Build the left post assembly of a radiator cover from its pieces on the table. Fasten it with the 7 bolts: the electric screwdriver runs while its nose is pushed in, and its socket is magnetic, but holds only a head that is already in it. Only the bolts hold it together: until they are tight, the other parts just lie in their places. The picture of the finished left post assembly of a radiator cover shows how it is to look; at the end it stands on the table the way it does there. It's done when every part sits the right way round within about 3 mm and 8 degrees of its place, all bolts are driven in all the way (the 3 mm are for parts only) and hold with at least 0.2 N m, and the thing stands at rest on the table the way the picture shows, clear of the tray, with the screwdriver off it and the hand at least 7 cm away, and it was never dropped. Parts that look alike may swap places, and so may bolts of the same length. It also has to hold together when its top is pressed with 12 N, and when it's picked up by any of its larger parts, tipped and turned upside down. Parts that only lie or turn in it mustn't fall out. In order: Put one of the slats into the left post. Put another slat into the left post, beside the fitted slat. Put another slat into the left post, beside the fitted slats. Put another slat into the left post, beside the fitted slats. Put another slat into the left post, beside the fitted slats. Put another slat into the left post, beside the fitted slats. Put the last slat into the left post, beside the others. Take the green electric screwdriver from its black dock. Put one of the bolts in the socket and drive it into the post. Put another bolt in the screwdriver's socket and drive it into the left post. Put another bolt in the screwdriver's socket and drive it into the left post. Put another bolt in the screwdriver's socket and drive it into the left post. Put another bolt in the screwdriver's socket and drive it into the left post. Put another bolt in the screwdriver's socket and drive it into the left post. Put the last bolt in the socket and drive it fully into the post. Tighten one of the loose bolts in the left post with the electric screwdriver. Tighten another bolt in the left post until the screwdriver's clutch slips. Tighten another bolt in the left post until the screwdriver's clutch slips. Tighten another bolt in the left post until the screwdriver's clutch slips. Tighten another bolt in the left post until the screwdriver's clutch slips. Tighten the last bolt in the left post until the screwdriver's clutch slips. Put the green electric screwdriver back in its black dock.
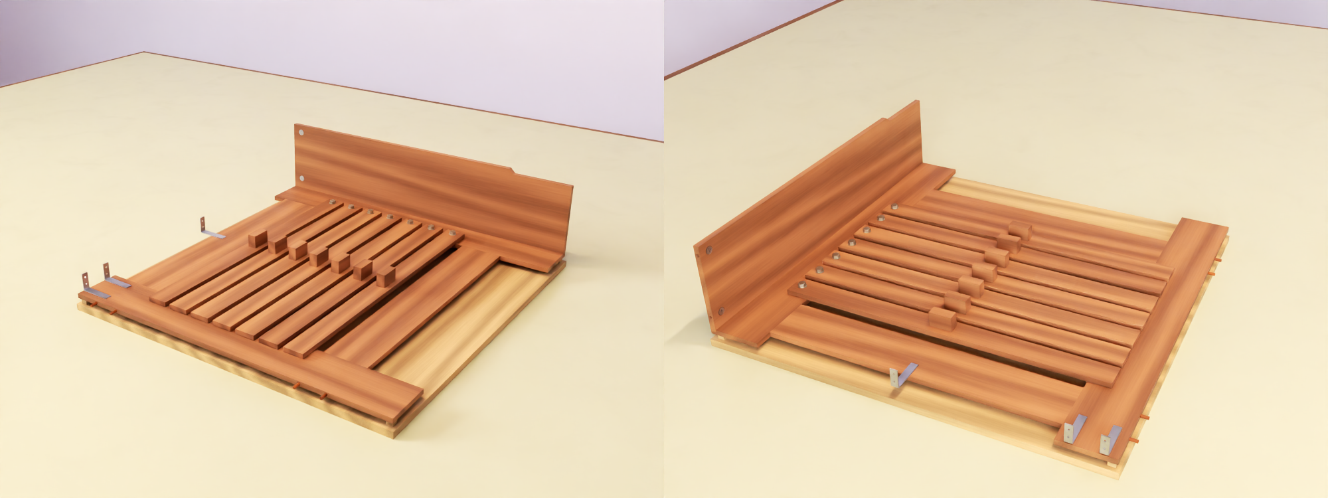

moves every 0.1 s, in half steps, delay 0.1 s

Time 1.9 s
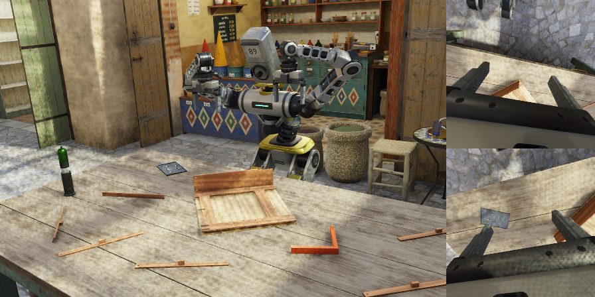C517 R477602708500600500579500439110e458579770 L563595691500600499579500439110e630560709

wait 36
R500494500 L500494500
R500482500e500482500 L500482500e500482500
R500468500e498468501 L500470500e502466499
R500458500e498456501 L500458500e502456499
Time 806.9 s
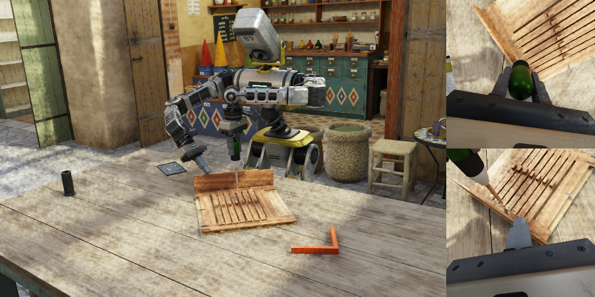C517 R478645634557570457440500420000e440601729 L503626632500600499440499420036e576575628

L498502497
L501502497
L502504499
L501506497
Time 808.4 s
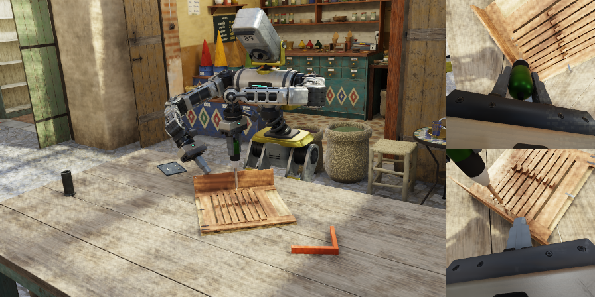C517 R478645634557570457440500420000e440601729 L503626631499600500440499420036e576576628

L499492498e498488501
hold
hold
hold
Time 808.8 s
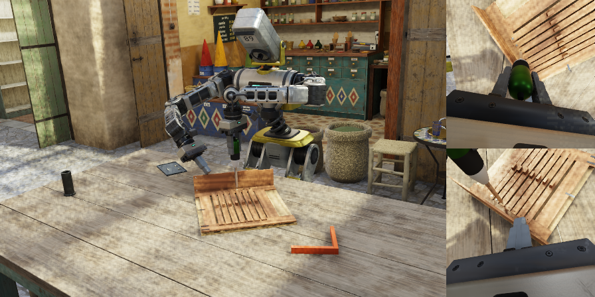C517 R478645634557570457440500420000e440601729 L503625631499600499440499420036e576574628

hold
hold
hold
hold
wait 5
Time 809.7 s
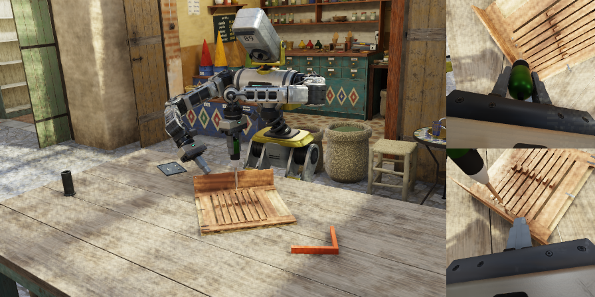C517 R478645634557570457440500420000e440601729 L503625631499600499440499420036e576574628

hold
hold
hold
hold
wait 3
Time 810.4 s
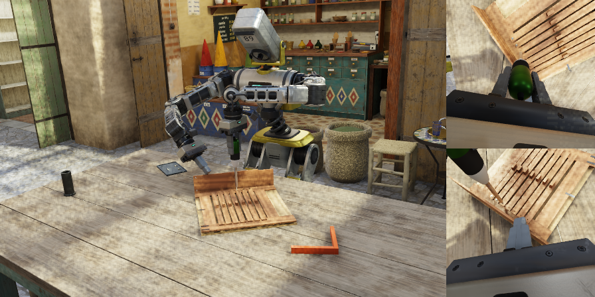C517 R478645634557570457440500420000e440601729 L503625631499600499440499420036e576574628

hold
hold
hold
hold
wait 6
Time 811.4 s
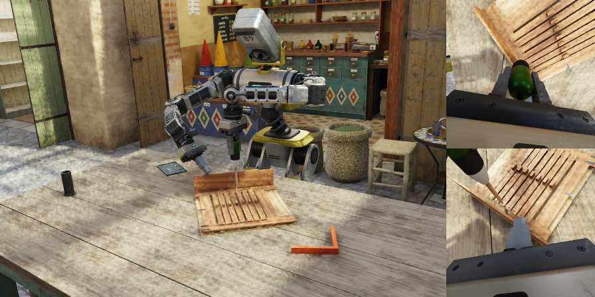C517 R478645634557570457440500420000e440601729 L503625631499600499440499420036e576574628

hold
hold
hold
hold
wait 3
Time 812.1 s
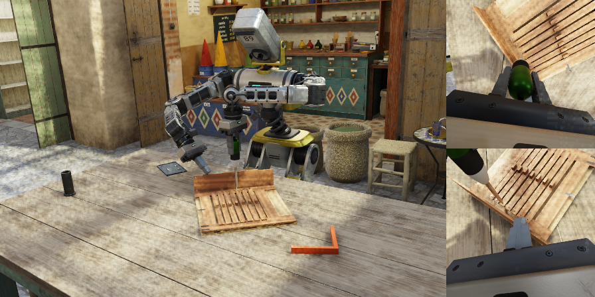C517 R478645634557570457440500420000e440601729 L503625631499600499440499420036e576574628

hold
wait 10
L502500499
L503502498
L503502501
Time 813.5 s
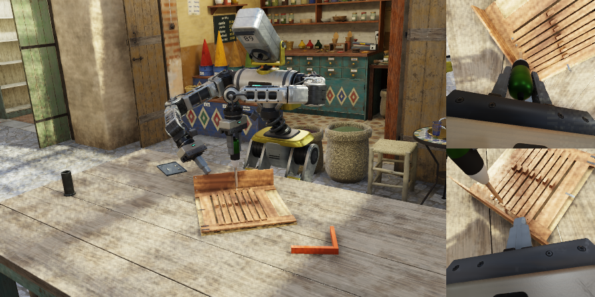C517 R478645634557570457440500420000e440601729 L503625631499600499440499420036e576574628

L501502502
L500502500
hold
L499500498
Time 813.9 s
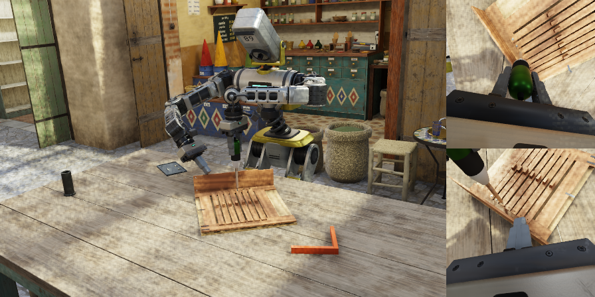C517 R478645634557570457440500420000e440601729 L504626631499600499440499420036e576575628

L501500497
hold
hold
L501500502
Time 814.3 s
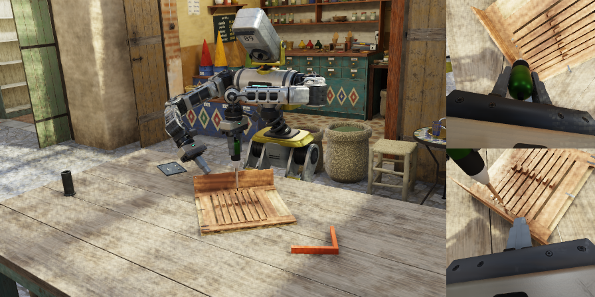C517 R478645634557570457440500420000e440601729 L504626631499600500440499420036e576575628

L499500503
L498500504
L497500502
L494500499
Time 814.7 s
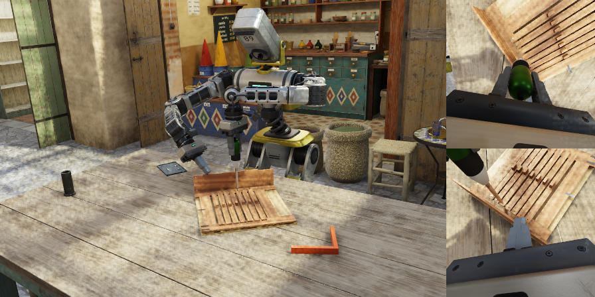C517 R478645634557570457440500420000e440601729 L504626631499600499440499420036e576575628

L495500496
L500500496
L502500496
L504502495
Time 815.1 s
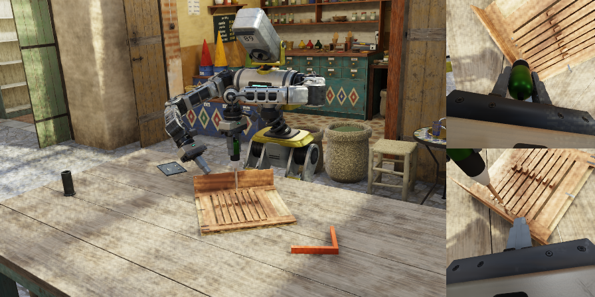C517 R478645634557570457440500420000e440601729 L503626631499600500440499420036e575575628

L505502497
L503502501
L499504503
L499506503
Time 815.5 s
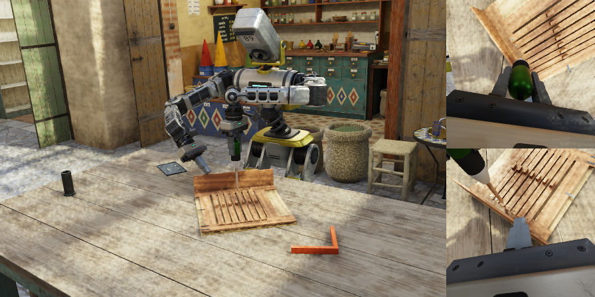C517 R478645634557570457440500420000e440601729 L504626631499600499440499420036e577575628

L501506502
L501506502
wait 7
L501504502
L501496502
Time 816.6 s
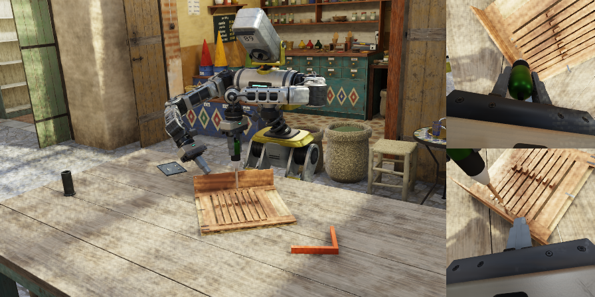C517 R478645634557570457440500420000e440601729 L504626631499600499440498420036e576575628

L498492501
L497492499
hold
hold
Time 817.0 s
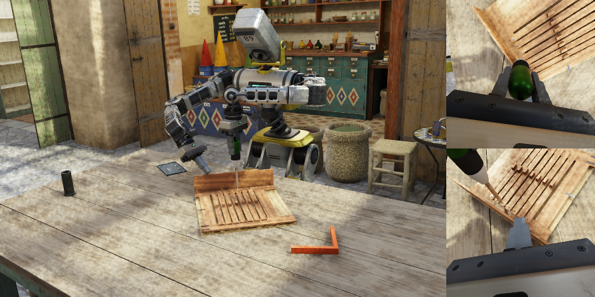C517 R478645634557570457440500420000e440601729 L504626631499600500440499420036e576575628

hold
L500498500
hold
hold
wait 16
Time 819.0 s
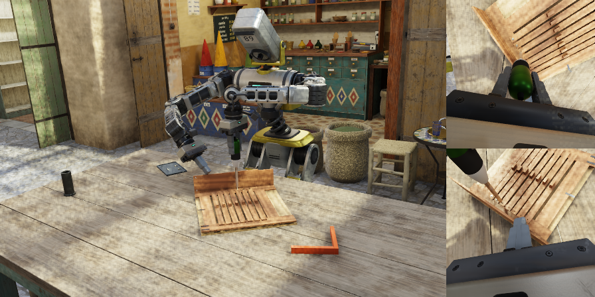C517 R478645634557570457440500420000e440601729 L504625631499600499440499420036e576574628

hold
hold
hold
hold
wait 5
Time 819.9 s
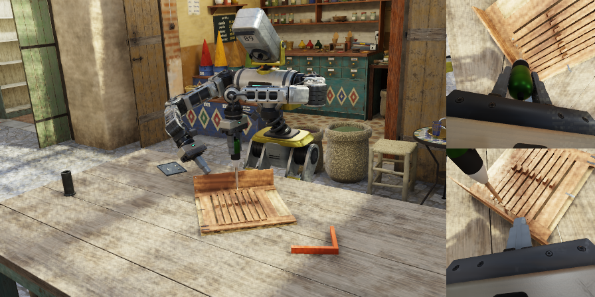C517 R478645634557570457440500420000e440601729 L504625631499600499440499420036e576574628

hold
hold
hold
hold
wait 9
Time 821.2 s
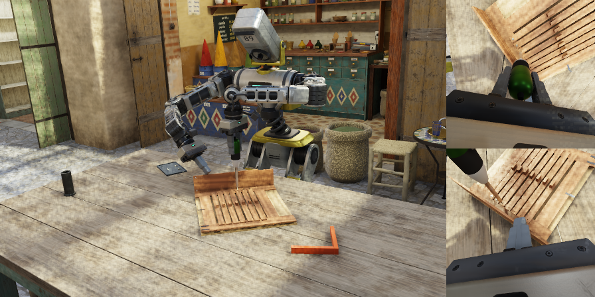C517 R478645634557570457440500420000e440601729 L504625631499600499440499420036e576574628

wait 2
L500500500
L501502497
L501502497
L499502498
hold
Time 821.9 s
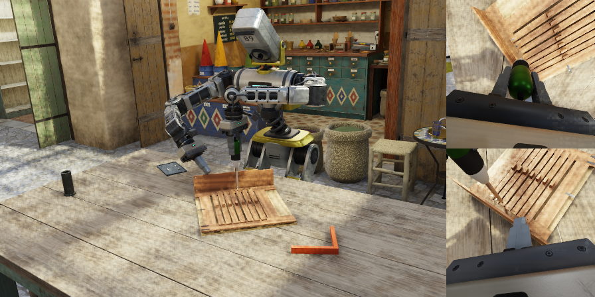C517 R478645634557570457440500420000e440601729 L504626631499600499440499420036e576575628

L500500500
L501500502
L502502503
L499502503
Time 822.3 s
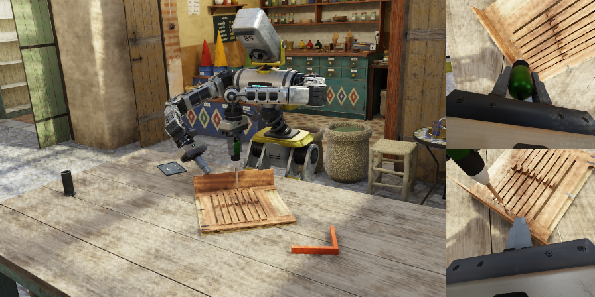C517 R478645634557570457440500420000e440601729 L504626631499600499440499420036e576575628

L496502500
L496502498502500499500
L498502497
L500502496
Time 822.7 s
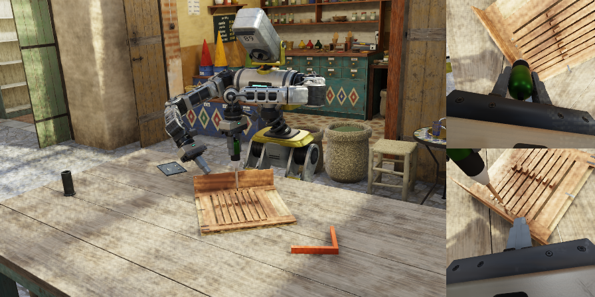C517 R478645634557570457440500420000e440601729 L503626631500600499440499420036e575575628

hold
L502502496
L504502500
L506500501
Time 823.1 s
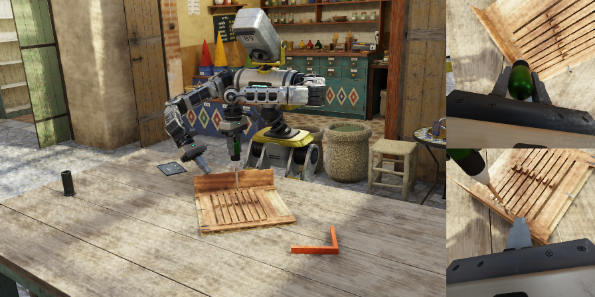C517 R478645634557570457440500420000e440601729 L504626631500600500440500420036e576575628

R500506500 L504500502
L499500503
L497500502
L496502500
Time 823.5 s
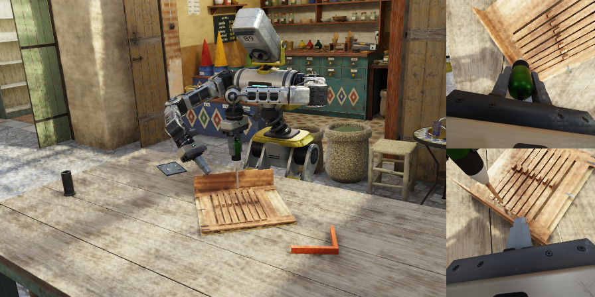C517 R478645634557570457440500420000e440601729 L504626631499600499440499420036e577575628

L496504498
L498506497
L499508498
hold
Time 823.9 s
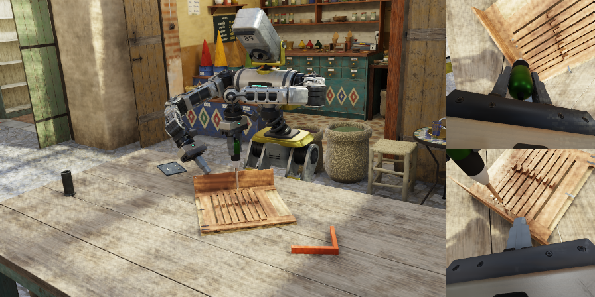C517 R478645634556571457440500420000e440601729 L504626631500600499440500420036e576575628

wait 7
L499502498
L499494498
L500492500
hold
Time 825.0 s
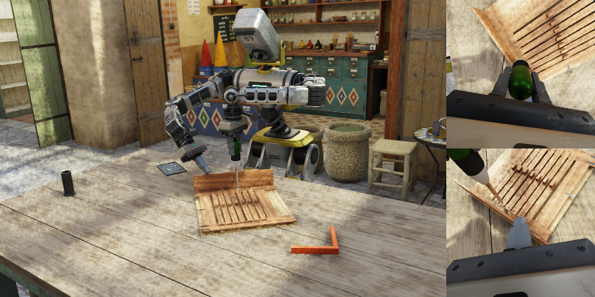C517 R478645634557570457440500420000e440601729 L504626631500600499440500420036e576575628

hold
L499496498
hold
hold
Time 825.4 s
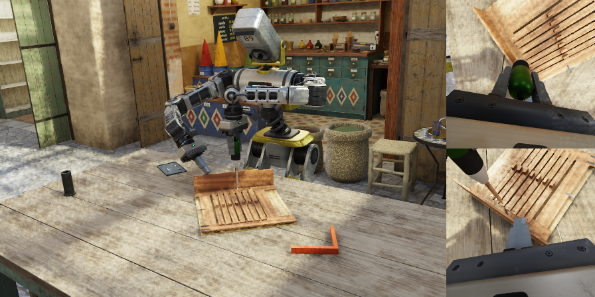C517 R478645634557571457440500420000e440601729 L504625631500600499440499420036e576575628

hold
hold
hold
hold
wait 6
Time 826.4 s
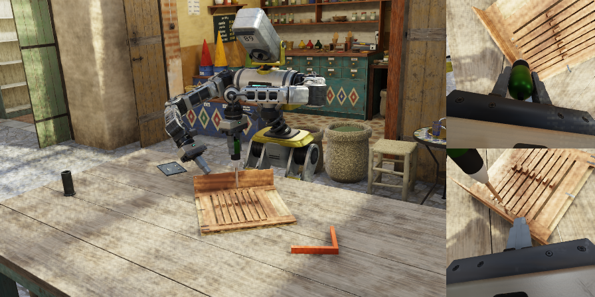C517 R478645634557571457440500420000e440601729 L504625631500600499440499420036e576575628

hold
hold
hold
hold
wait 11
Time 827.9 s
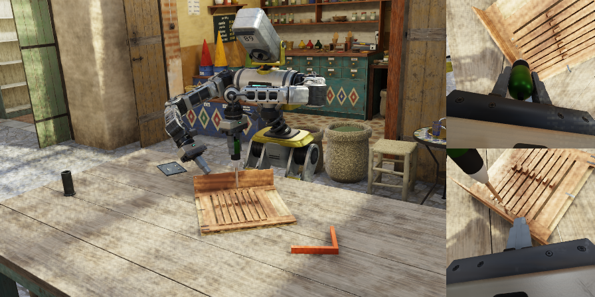C517 R478645634557571457440500420000e440601729 L504625631500600499440499420036e576575628

hold
hold
hold
hold
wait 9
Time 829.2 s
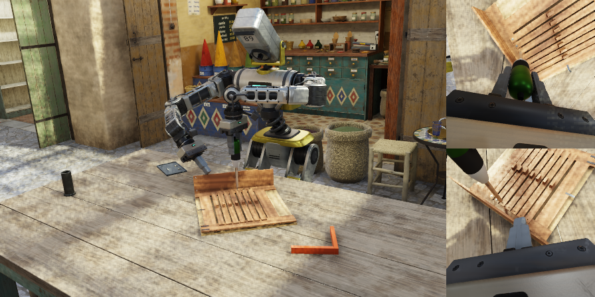C517 R478645634557571457440500420000e440601729 L504625631500600499440499420036e576575628

hold
hold
hold
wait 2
L500500500
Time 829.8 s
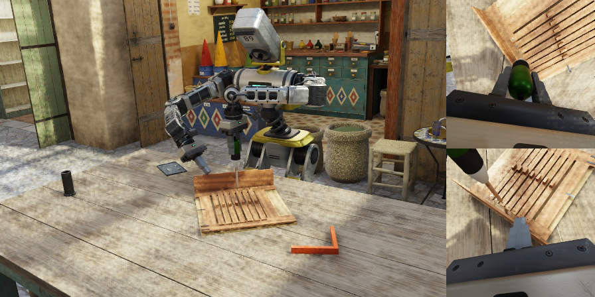C517 R478645634557571457440500420000e440601729 L504625631500600499440499420036e576575628

L498502501
hold
L498502501
L500502500
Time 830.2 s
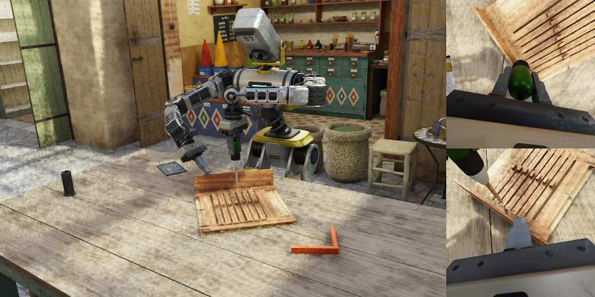C517 R478645634557570457440500420000e440601729 L504626631500600499440499420036e576575628

hold
L499500498
L498500497
L500500496
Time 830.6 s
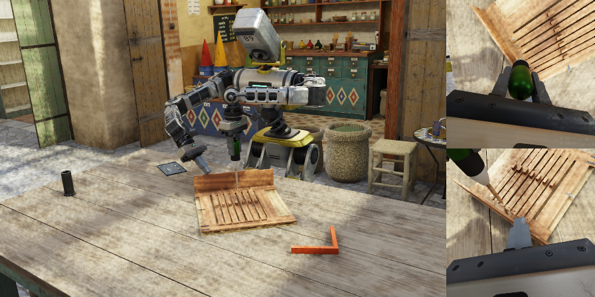C517 R478645634557571457440500420000e440601729 L503626631500600500440499420036e576575628

L502500496
L503500498
L503502501
L502502503
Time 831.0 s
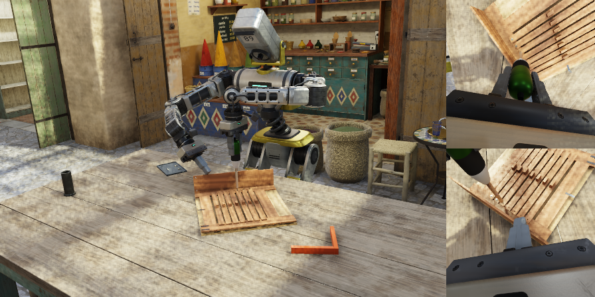C517 R478645634557570457440500420000e440601729 L504626631499600499440499420036e576575628

L502502503
L500502504
L498504504
L497504502
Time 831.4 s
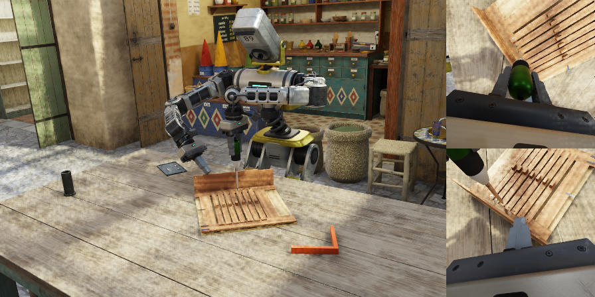C517 R478645634557571457440500420000e440601729 L504626631499600499440498420036e576575628

L496502500
L496502498
L498502497
hold
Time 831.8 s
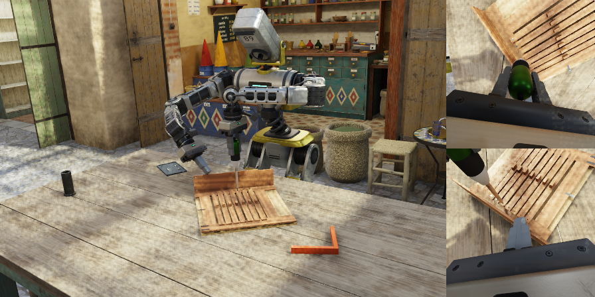C517 R478645634557570457440500420000e440601729 L503626631500600499440499420036e575575628

L502504499
L502506499
L502506499
hold
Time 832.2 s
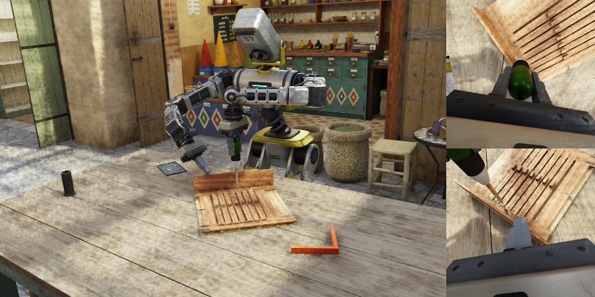C517 R478645634556570457440500420000e440601729 L504626631499600499440499420036e576575628

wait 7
L500500500
L500494500
L500494500
hold
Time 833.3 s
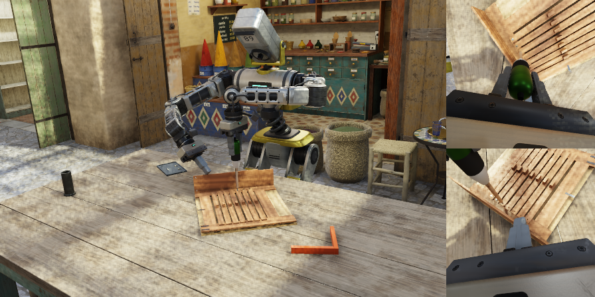C517 R478645634557570457440500420000e440601729 L504626631500600499440499420036e576575628

hold
L499496498
hold
hold
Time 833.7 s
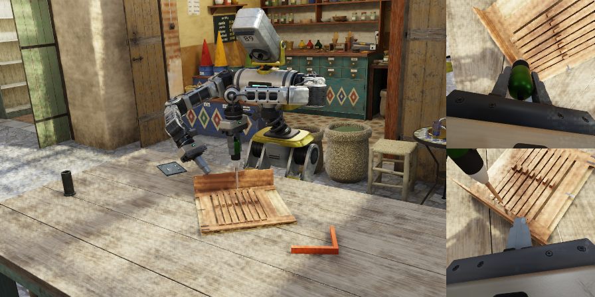C517 R478645634557570457440500420000e440601729 L504626631500600499440499420036e576575628

hold
hold
hold
hold
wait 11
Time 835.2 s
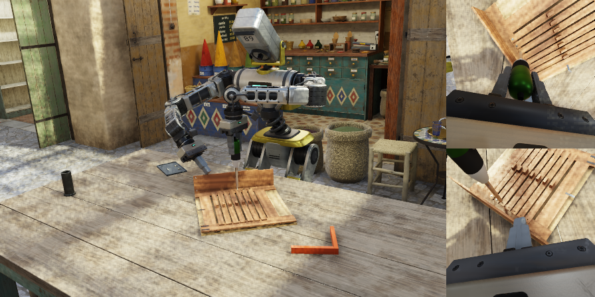C517 R478645634557570457440500420000e440601729 L504625631500600499440499420036e576575628

hold
hold
hold
hold
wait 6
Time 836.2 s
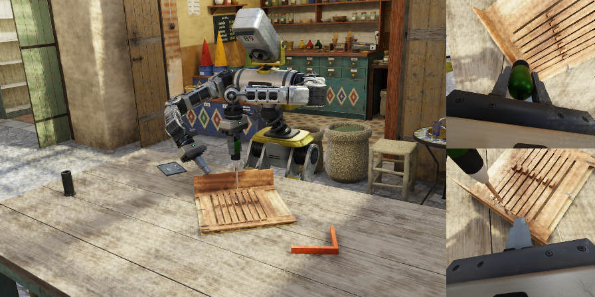C517 R478645634557570457440500420000e440601729 L504625631500600499440499420036e576575628

hold
hold
hold
hold
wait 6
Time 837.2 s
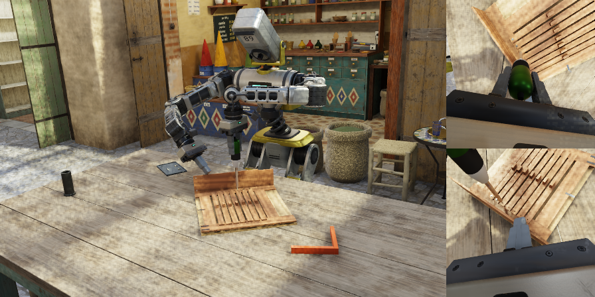C517 R478645634557570457440500420000e440601729 L504625631500600499440499420036e576575628

hold
hold
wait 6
L500500500
hold
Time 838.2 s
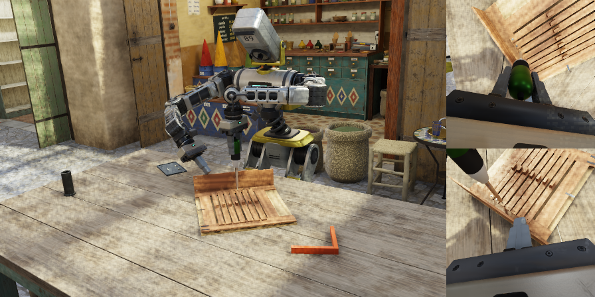C517 R478645634557570457440500420000e440601729 L504625631500600499440499420036e576575628

L500502500
L498504501
hold
hold
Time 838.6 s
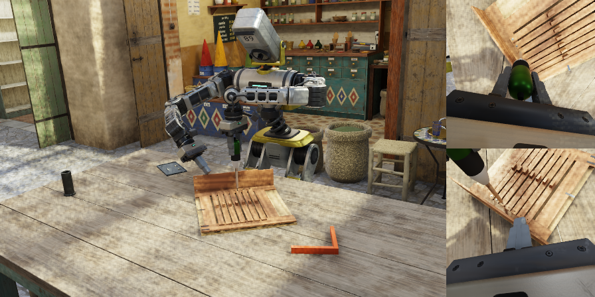C517 R478645634557571457440500420000e440601729 L504626631500600499440499420036e576575628

L502500499
L503500498
hold
L502500503
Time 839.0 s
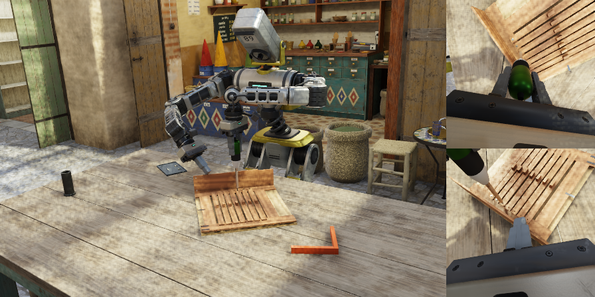C517 R478645634557570457440500420000e440601729 L504626631499600499440499420036e576575628

L500500504
L497500502
L494500499
L493500497
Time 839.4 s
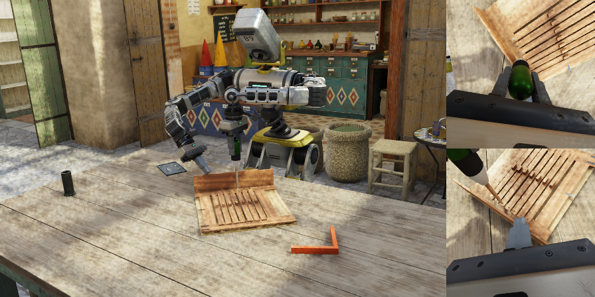C517 R478645634557570457440500420000e440601729 L504626631500600499440499420036e576575628

L495500496
L500500496e502492499
L504500495
hold
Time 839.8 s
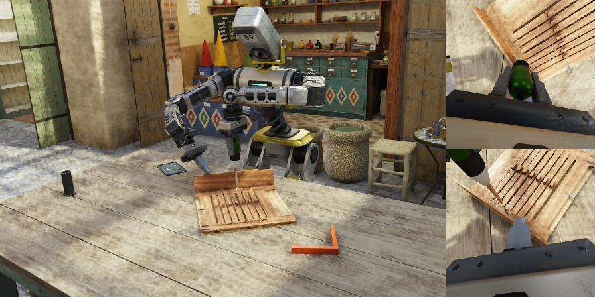C517 R478645634557571457440500420000e441601729 L503626631500600500440499420036e575575628

L503500501
L504500502
hold
L498502501
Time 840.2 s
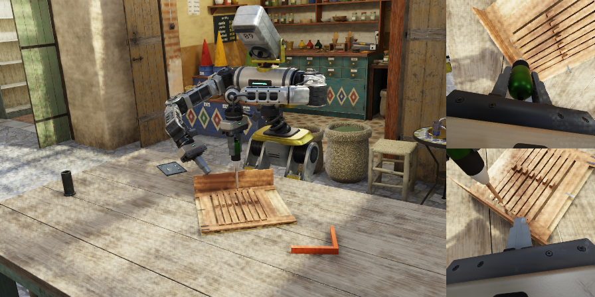C517 R478645634557570457440500420000e441600729 L504626631499600499440499420036e577575628

L496502500
L497504499
hold
hold
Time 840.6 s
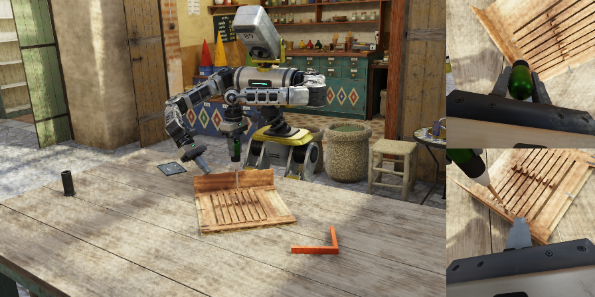C517 R478645634557570457440500420000e441600729 L504627631500600500440499420036e576575628

hold
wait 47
L498500501
L497502502
L497502502
